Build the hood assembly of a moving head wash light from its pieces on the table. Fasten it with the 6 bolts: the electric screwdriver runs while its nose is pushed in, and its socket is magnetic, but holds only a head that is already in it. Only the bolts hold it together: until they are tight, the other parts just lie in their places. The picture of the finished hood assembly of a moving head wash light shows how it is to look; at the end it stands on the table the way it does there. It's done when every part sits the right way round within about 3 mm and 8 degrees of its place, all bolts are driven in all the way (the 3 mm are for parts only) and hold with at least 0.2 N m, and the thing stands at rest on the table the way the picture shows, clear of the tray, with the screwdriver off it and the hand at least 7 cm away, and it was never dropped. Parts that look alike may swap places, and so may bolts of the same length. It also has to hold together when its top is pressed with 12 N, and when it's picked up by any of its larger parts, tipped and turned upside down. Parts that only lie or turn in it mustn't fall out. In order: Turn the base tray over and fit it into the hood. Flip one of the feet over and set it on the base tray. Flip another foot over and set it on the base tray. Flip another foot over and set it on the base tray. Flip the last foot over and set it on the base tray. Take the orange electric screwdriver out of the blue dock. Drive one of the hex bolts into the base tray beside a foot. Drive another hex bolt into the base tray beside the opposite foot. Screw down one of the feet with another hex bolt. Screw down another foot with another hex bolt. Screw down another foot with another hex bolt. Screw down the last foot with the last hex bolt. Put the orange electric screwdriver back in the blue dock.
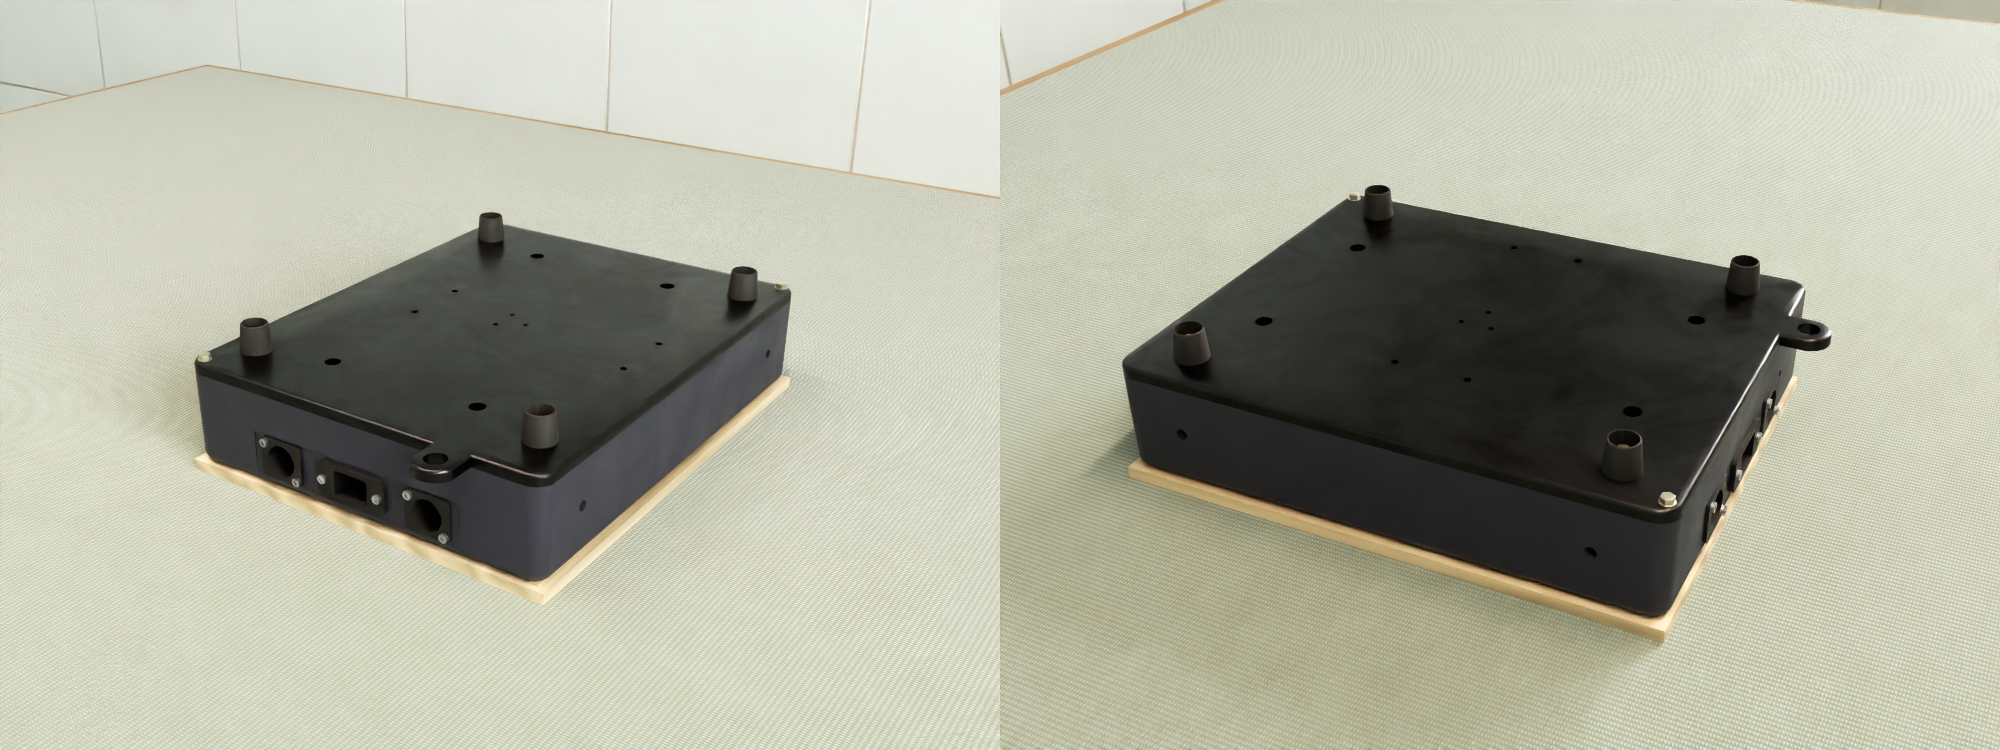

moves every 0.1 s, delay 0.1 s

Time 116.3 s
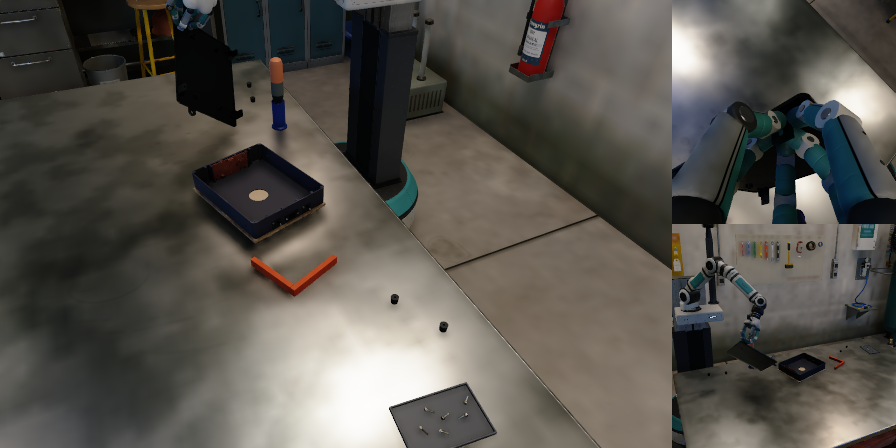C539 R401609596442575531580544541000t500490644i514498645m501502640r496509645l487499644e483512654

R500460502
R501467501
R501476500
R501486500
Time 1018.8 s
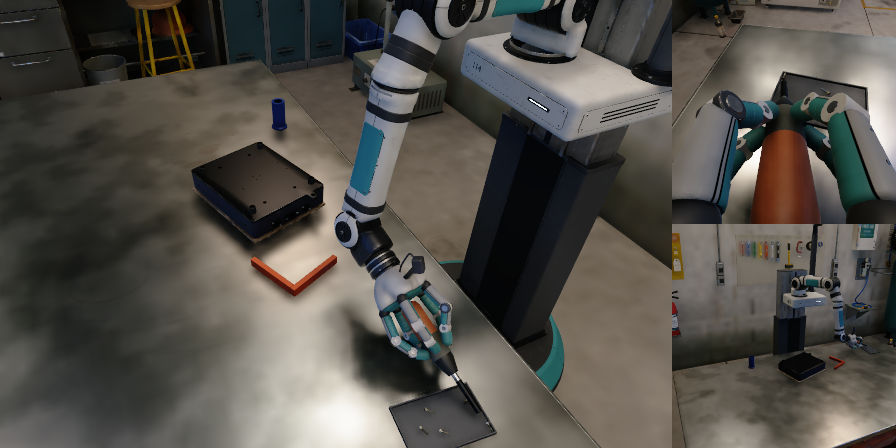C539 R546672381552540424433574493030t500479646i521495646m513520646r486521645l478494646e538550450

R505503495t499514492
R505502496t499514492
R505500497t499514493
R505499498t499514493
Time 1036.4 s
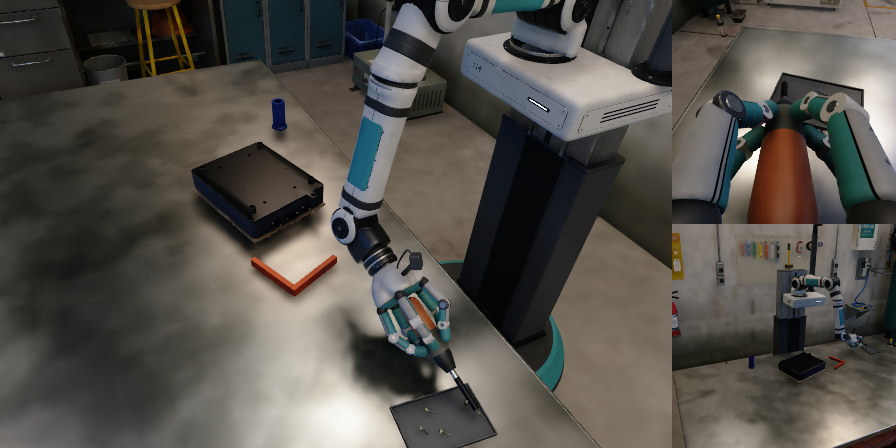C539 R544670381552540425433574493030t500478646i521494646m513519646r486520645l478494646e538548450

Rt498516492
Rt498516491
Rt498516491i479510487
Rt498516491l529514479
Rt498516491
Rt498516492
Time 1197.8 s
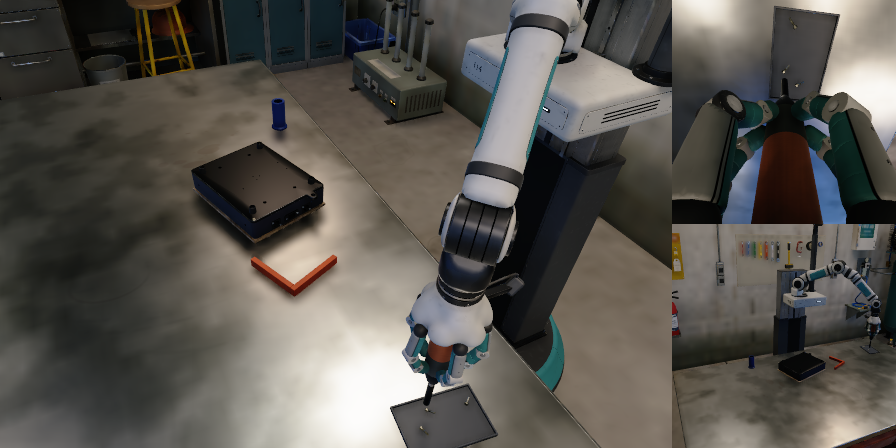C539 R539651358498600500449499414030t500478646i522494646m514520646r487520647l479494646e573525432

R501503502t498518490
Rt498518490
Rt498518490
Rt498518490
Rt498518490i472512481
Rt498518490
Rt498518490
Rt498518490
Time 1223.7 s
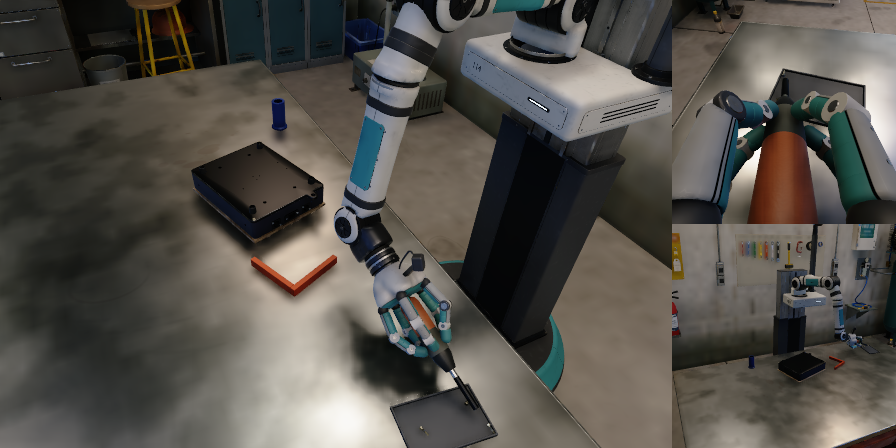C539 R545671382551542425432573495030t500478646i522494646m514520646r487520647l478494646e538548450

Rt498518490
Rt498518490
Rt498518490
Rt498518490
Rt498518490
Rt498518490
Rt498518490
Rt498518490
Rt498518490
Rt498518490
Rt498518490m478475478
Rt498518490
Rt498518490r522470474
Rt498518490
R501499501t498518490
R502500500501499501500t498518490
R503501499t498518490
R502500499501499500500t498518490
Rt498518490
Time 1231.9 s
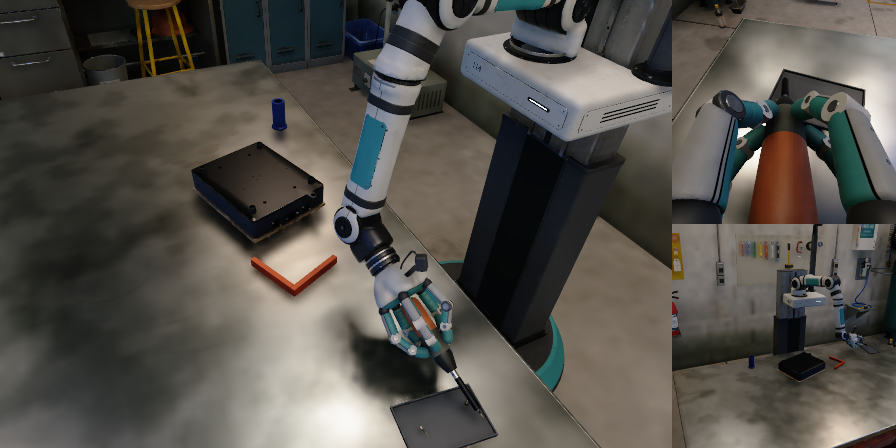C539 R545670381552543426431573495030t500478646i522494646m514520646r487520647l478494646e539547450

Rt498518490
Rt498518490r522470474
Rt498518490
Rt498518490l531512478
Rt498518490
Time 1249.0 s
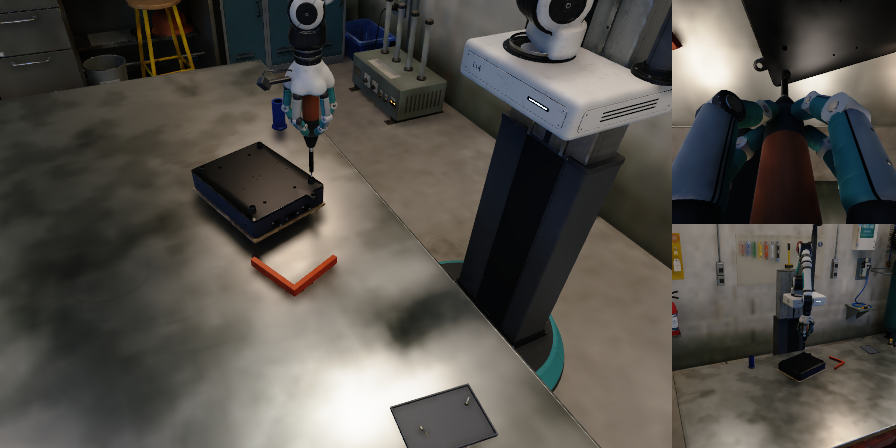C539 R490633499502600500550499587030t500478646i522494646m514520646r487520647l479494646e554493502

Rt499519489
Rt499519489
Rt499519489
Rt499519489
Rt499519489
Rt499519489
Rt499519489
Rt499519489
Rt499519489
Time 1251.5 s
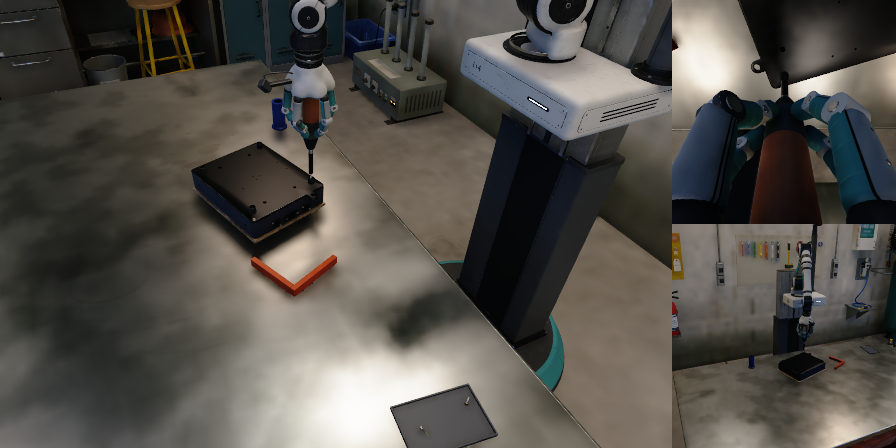C539 R489635499501600501550499587030t500478646i522494646m514520646r487520647l479494646e553493502

R501502500t499519489
R501501500t499519489
R501501501t499519490i469512478
Rt499519490
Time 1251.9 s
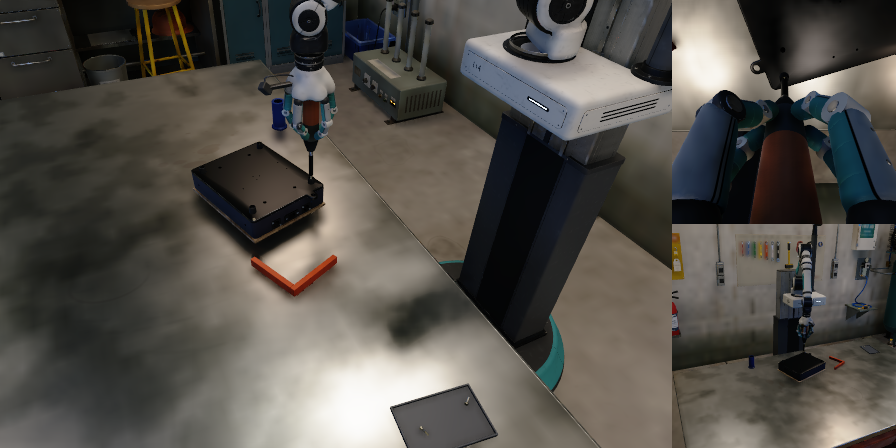C539 R490636499501600501550499587030t500478646i522494646m514520646r487520647l479494646e553494502

Rt499519490
R501498500t499519489
Rt499519489
Rt499519489
Rt499519490r523474477
Rt499519490
R501499501t499519490
R500500500t499519489
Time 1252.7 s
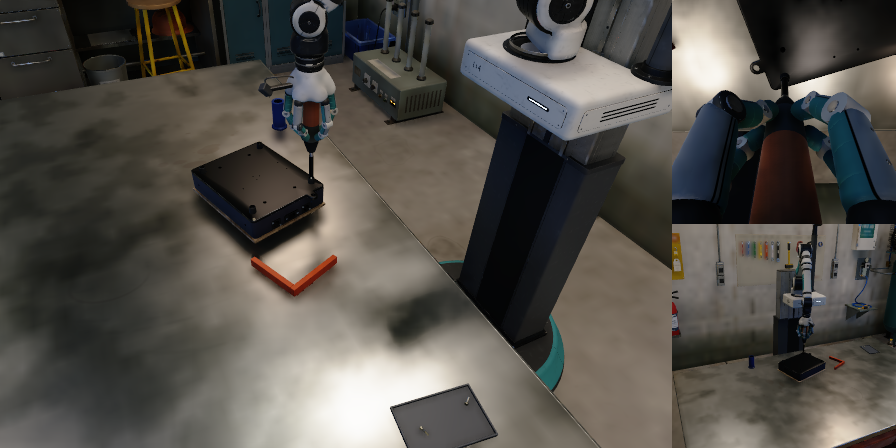C539 R490637499501600501550499587030t500478646i522494646m514520646r487520647l479494646e552494502

R500501500t499519489i469512477l529510481
R500501500t499519489
R501500501t499519489
R501500501
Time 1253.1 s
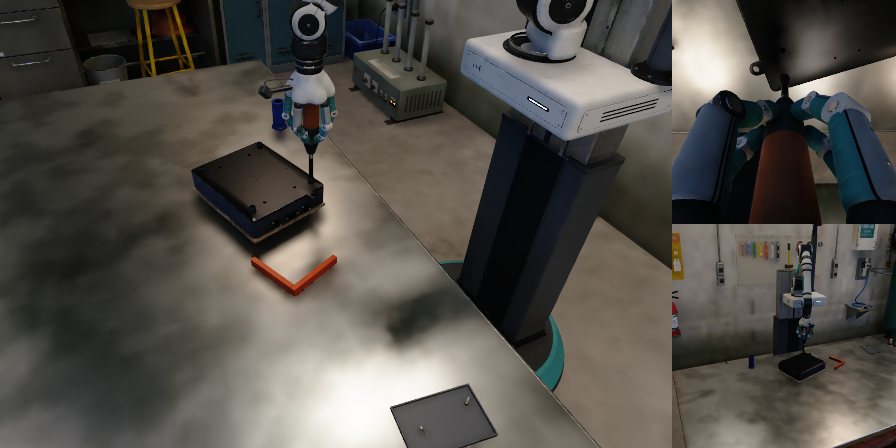C539 R489638499501600501550499587030t500478646i522494646m514520646r487520647l479494646e551495502

hold
R501500500t499519490
Rt499519490
hold
Rt499519489
Rt499519489
Rt499519489
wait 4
Rm477476479
hold
hold
Rt499519490
Rt499519490
hold
hold
Rt499519489
Rt499519489
Rm478475479r524474477
hold
hold
hold
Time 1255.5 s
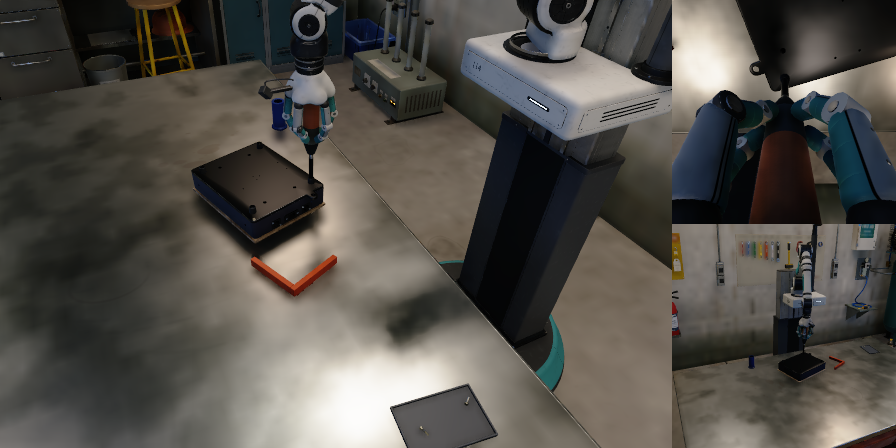C539 R490638499501600501550499587030t500478646i522494646m514520646r487520647l478494646e551495502

hold
R500500499
hold
R500500498
Rt499519489
R500501499t499519489
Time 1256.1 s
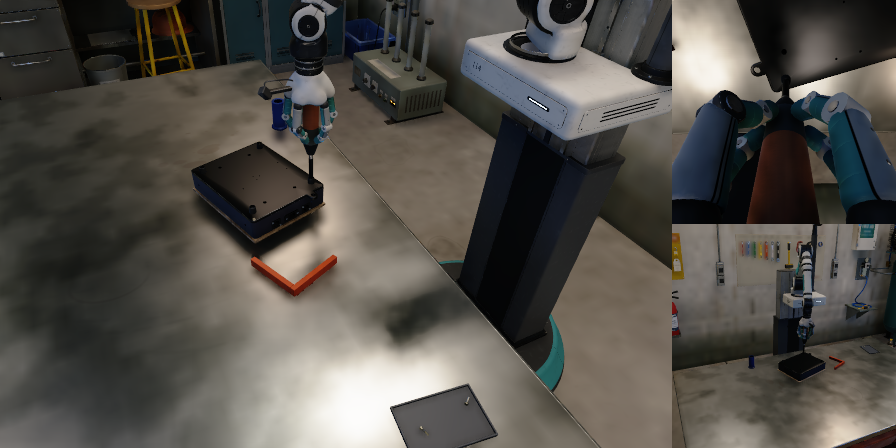C539 R489638498501600501550499587030t500478646i522494646m514520646r487520647l478494646e551495501

R500500499
Rt499519489
Rt499519489
R501500502t499519489
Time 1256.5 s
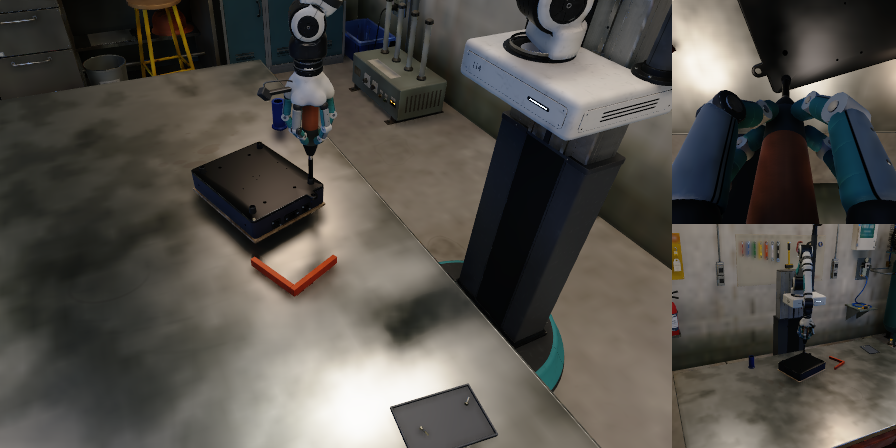C539 R489638498501600501550498587030t500478646i522494646m514520646r487520647l478494646e551495501

R502500503t499519489
R502499504t499519489
hold
hold
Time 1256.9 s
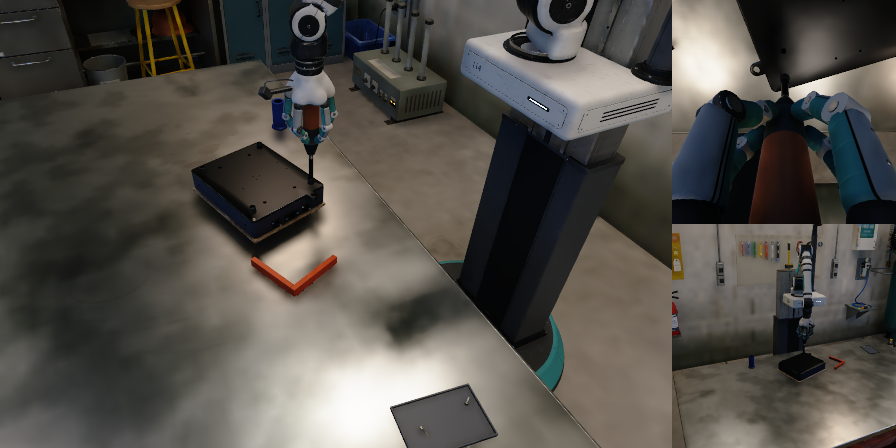C539 R490638499501600501550499587030t500478646i522494646m514520646r487520647l478494646e551495501

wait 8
Rt499519489
Rt499519489
Rt499519489
Rt499519489l529511481
Rt499519489
Rt499519489
Rt499519489
Rt499519489
Rt499519489
Rt499519489
Rt499519489l529510481
Rt499519489
Rt499519489
R501500501t499519489
Rt499519489
R501501501t499519489
Rt499519490
Rt499519490
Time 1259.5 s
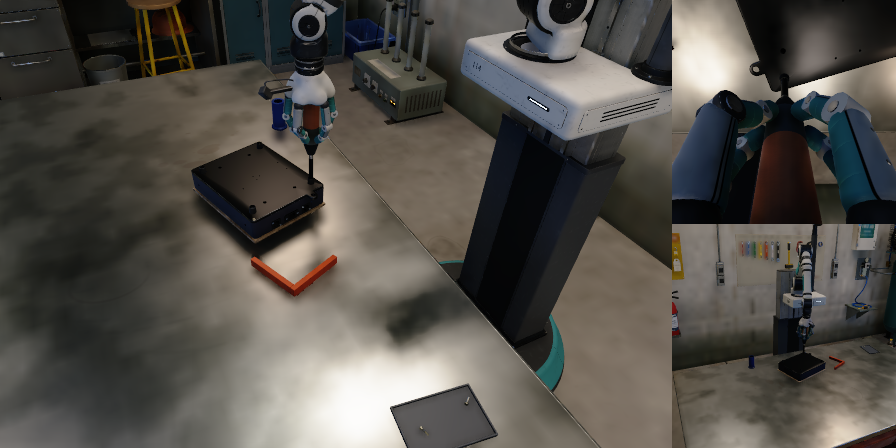C539 R490639499501600501550499587030t500478646i522494646m514520646r487520647l478494646e551495502

R501501500t499519489
R501502500t499519489
Rt499519489
Rt499519489
Rt499519489
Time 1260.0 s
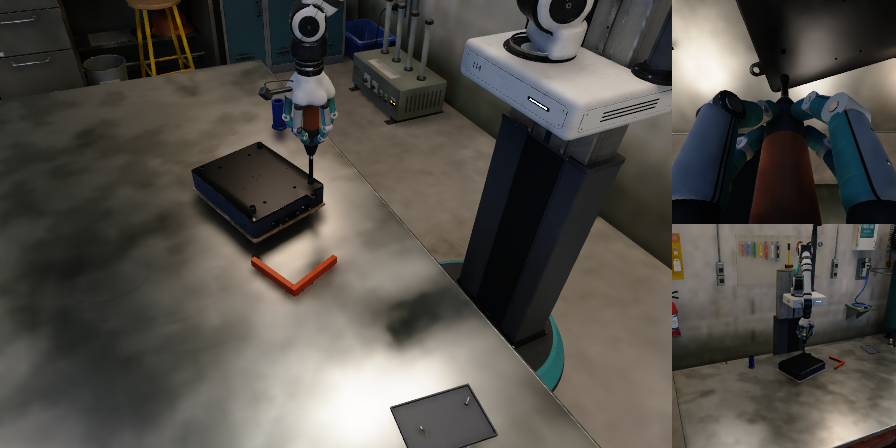C539 R489639499501600501550499587030t500478646i522494646m514520646r487520647l478494646e551495502

R501501501t499519489
Rt499519490
Rt499519490
Rt499519489
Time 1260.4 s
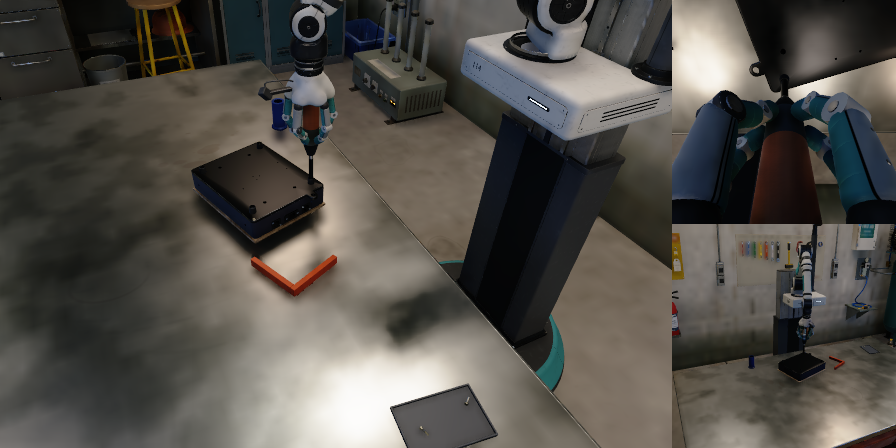C539 R489639499501600501550499587030t500478646i522494646m514520646r487520647l478494646e551495502

R501502501t499519489
Rt499519489
Rt499519489
Rt499519489
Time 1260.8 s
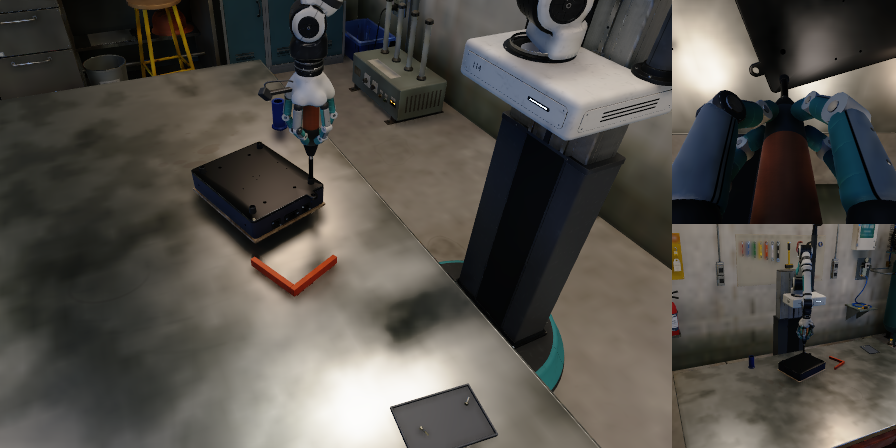C539 R489639499501600501550499587030t500478646i522494646m514520646r487520647l478494646e550496502

Rt499519489
Rt499519489
Rt499519489
Rt499519489
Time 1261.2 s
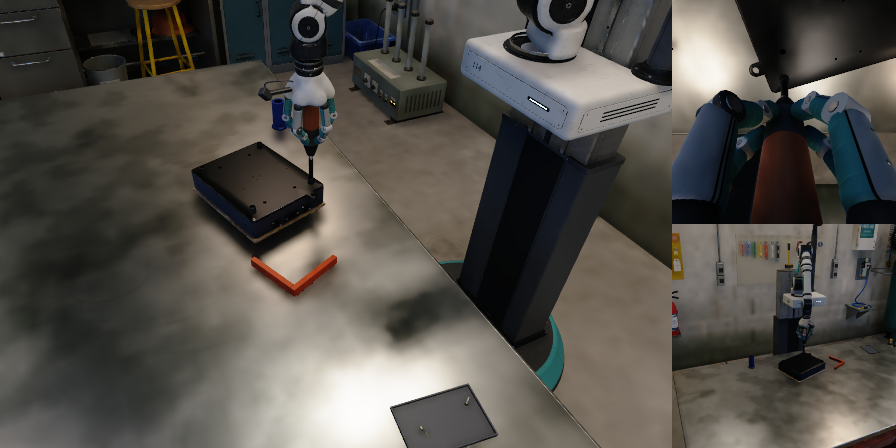C539 R489639499501600501550499587030t500478646i522494646m514520646r487520647l478494646e550496502

R501502500t499519489
Rt499519489
Rt499519489
Rt499519489
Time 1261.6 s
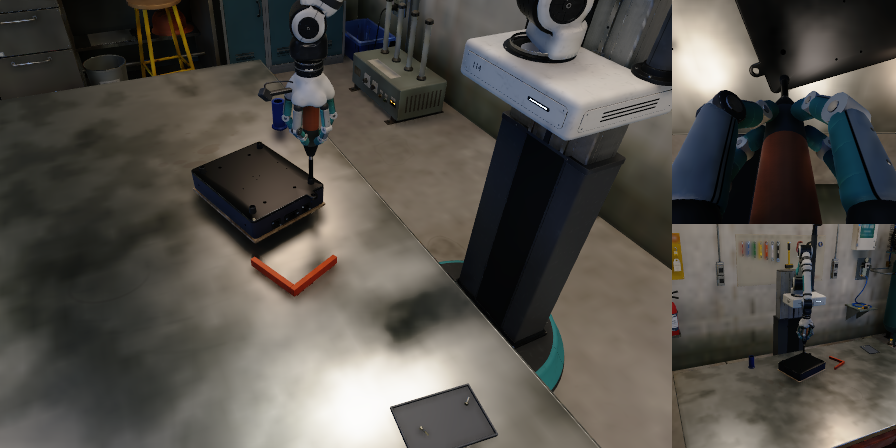C539 R489639499501600501550499587030t500478646i522494646m514520646r487520647l478494646e550496502

Rt499519489
R501502501t499519489
Rt499519489
Rt499519489
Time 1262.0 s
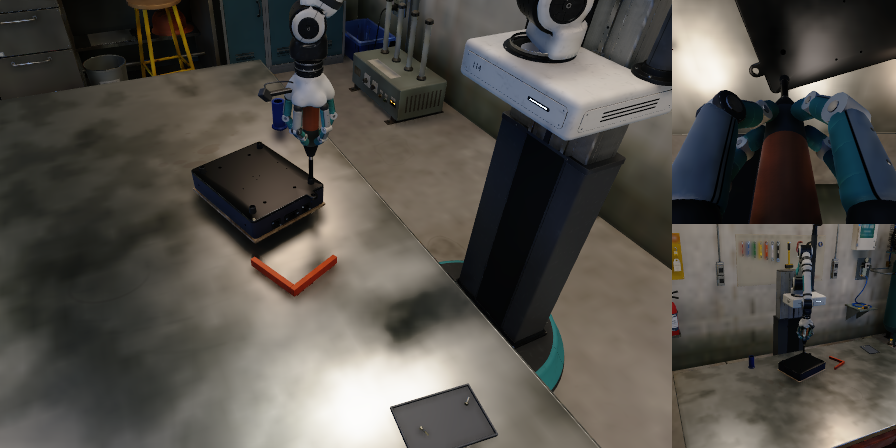C539 R489640499501600501550499587030t500478646i522494646m514520646r487520647l478494646e550496502

Rt499519489
Rt499519489
Rt499519489
R502502501t499519489
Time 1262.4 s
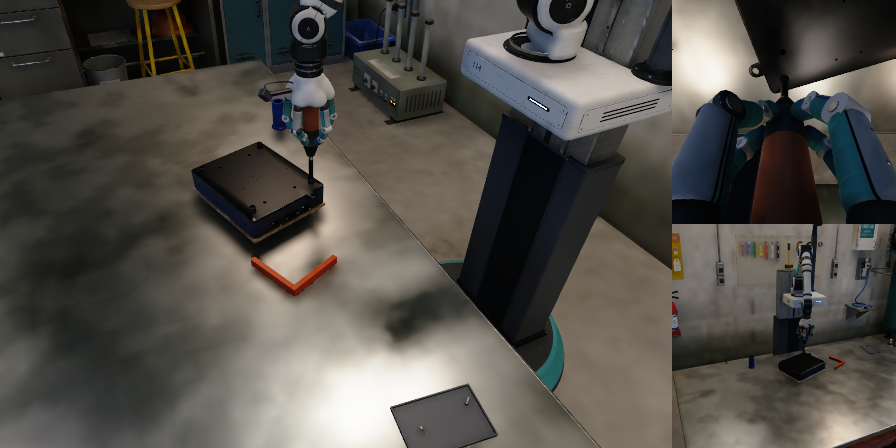C539 R489640499501600501550499587030t500478646i522494646m514520646r487520647l478494646e550496502

Rt499519489
Rt499519489
Rt499518489
Rt499518489
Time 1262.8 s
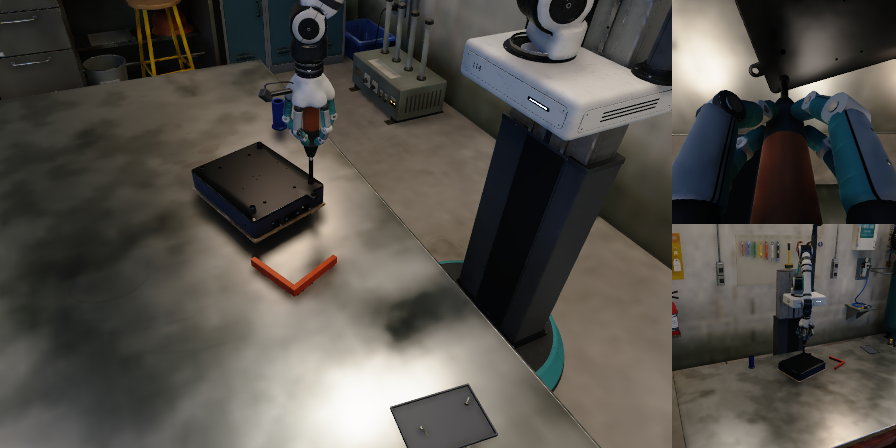C539 R489640499501600501550499587030t500478646i522494646m514520646r487520647l478494646e550496502

hold
Rt499518490
R501502500t499518490
Rt499518490m478475478
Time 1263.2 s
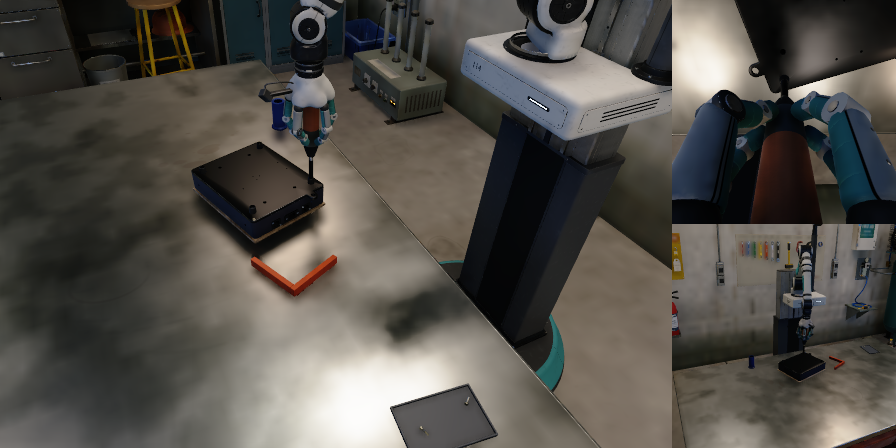C539 R489640499501600501550499587030t500478646i522494646m514520646r487520647l478494646e550496502

Rt499518490
Rt499518490
Rt499518490r524475477
Rt499518490
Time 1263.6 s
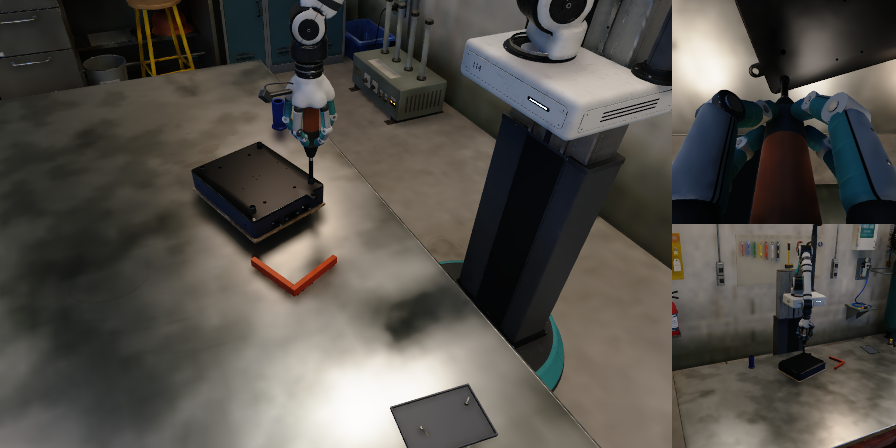C539 R489640499501600501550499587030t500478646i522494646m514520646r487520647l478494646e550496502

Rt499518490
Rt499518490
Rt499518490
Rt499518490i469515477r521473478l528507482
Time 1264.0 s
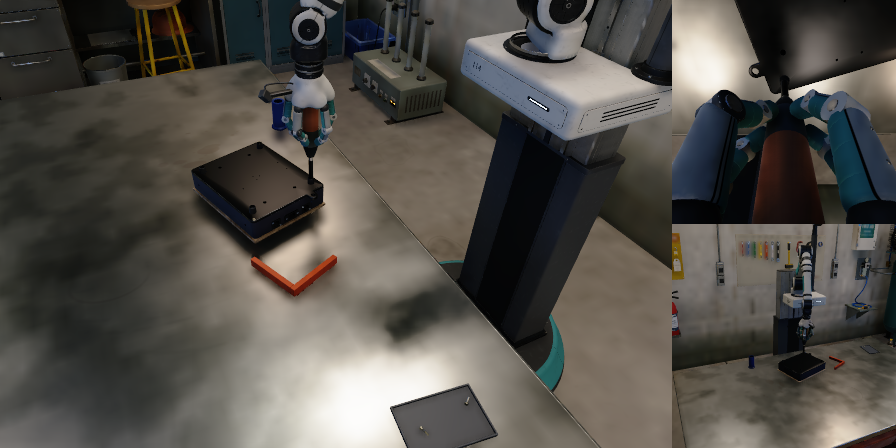C539 R489640499501600501550499587030t500478646i522492646m516519646r490522646l479497646e550496502

Ri470518476m473477478r518469476l528502482
Ri472521477m472479478r516468477l530498482
Rm472479478r515469478l530498482
R501502501i472521477l531499481
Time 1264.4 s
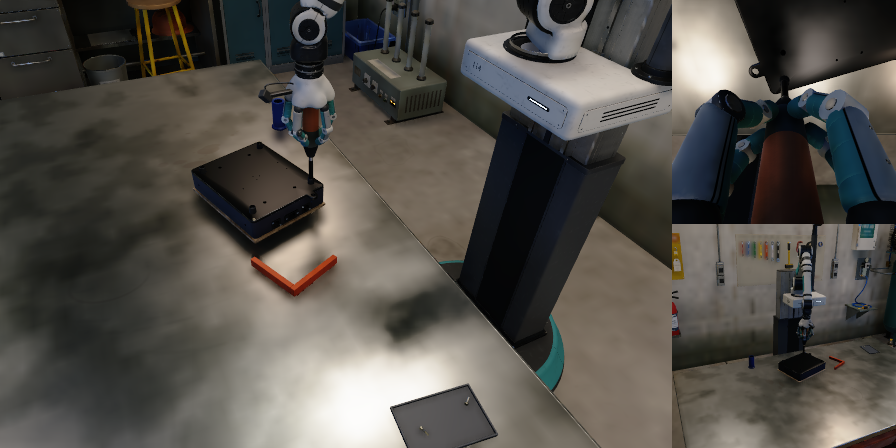C539 R489640499501600501550499587030t500478646i521491646m516518646r490522646l478498646e550496502

Rt500519490m473477477
Ri472521477r517470478
Rm472480478r514469478l532497481
Ri472521477
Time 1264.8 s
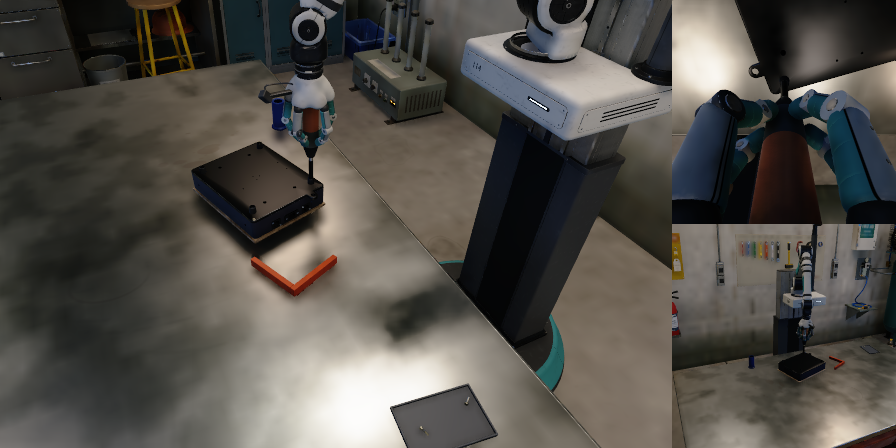C539 R489641499501600501549499587030t500478646i521493646m513519645r488520646l478495646e550496502

Ri473518478m478476478r521472478l532504480
Ri473513479m483474479r526475477l531511480
R501502501t499519489i474509481m487472480r529477477l531515479
Rt499519489i474508481m488472480r530477477l531516479
